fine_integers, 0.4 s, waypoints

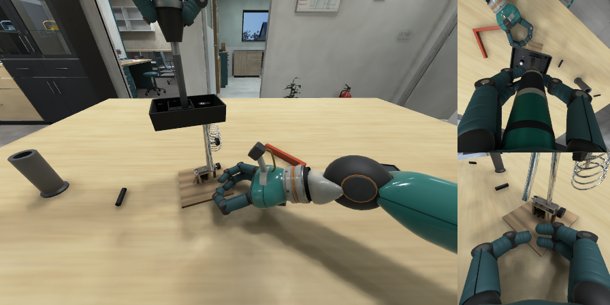R 426 21 20, 36 82 -44, 92 -40 1, 6, tips 0 -12 130, 12 11 131, -12 11 131. L 435 73 311, 0 -1 -100, -51 86 0, 23, tips 0 20 144, 12 -21 146, -12 -20 146. Base. Head 0 35. Camera 194 0 275, 82 0 -57, 0 -100 0
42574,2132,1965,-18953,-12545,-11865,602,0,-1207,12963,1152,1066,13082,-1152,1143,13085,43500,7282,31086,8262,-30255,83,2282,0,1965,14424,1151,-2090,14594,-1151,-1963,14607,0,0,0,11,6126

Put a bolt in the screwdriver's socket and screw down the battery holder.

42525,2125,719,-19022,-12537,-11670,1372,0,-1154,12947,1152,1078,13076,-1151,2556,13986,43566,7271,30735,8258,-30240,83,828,0,-386,13354,1152,109,13693,-1151,-75,13904,9,-1,1,9,6121
